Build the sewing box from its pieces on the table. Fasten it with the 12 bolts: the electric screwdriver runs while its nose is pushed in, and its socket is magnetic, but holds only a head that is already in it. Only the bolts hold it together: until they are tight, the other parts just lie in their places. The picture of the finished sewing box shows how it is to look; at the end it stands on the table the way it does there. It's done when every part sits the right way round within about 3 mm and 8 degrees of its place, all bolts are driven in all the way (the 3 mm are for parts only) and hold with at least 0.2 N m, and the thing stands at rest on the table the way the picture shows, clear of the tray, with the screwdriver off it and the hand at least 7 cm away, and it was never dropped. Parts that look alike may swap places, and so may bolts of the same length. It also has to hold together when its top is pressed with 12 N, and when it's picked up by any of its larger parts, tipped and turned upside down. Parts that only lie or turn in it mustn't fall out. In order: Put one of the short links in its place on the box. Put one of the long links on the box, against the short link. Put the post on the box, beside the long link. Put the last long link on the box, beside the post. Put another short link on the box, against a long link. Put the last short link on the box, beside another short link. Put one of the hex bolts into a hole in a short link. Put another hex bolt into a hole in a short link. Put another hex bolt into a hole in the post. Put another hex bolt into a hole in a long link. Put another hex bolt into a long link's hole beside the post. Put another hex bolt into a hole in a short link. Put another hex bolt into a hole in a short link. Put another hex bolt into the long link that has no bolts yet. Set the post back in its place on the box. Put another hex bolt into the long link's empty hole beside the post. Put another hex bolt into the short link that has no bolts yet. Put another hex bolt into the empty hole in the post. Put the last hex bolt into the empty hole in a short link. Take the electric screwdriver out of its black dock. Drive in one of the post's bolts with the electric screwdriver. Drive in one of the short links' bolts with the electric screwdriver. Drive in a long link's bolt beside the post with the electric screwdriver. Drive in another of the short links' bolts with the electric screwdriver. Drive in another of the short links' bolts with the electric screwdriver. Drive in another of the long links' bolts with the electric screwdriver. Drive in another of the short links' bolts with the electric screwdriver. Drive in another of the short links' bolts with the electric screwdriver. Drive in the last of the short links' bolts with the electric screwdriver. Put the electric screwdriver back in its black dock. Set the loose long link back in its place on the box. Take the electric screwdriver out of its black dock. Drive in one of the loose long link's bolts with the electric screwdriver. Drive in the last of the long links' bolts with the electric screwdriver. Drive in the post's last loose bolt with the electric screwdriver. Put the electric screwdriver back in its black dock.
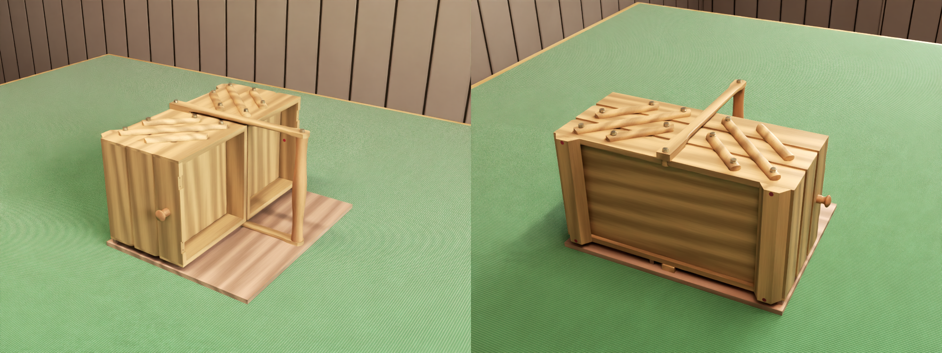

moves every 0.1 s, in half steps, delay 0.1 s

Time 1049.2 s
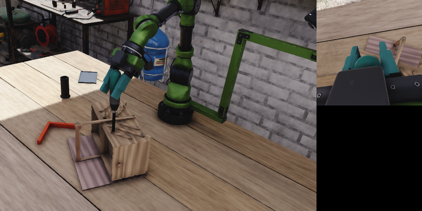C529 R475600439462579451422501563037e535545534

hold
hold
hold
R500510500
hold
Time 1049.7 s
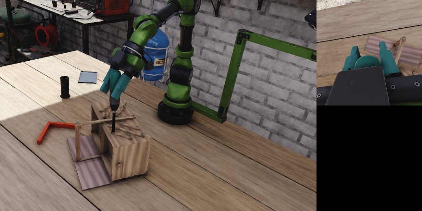C529 R475600439462579451422501563037e535545534

hold
hold
R500510500
hold
hold
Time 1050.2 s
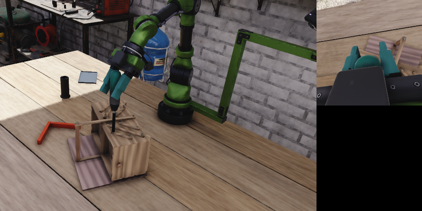C529 R475600439462579451422501563037e535545534

hold
hold
hold
hold
hold
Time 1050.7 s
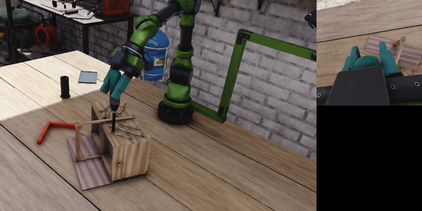C529 R475600439462579451422501563037e535545534

hold
hold
hold
hold
hold
